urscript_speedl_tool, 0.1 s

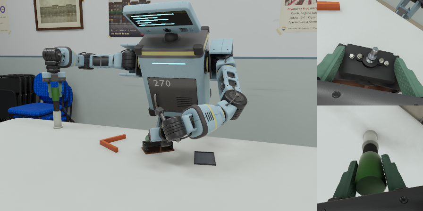R -544 219 1335, 0 100 0, 89 0 45, 37. L -3 345 1006, -27 46 85, 95 0 30, 79. Base. Camera 397, 0 20 98, 100 0 0

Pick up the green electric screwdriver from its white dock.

speedl(in_tool([0.000, 0.000, 0.000, 0.00, 0.00, 0.00]), a=5) # right
rq_move(255) # right
speedl(in_tool([0.011, 0.001, 0.000, 0.00, 0.00, 0.00]), a=5) # left
rq_move(106) # left
set_base([0.000, 0.000, 0.00])
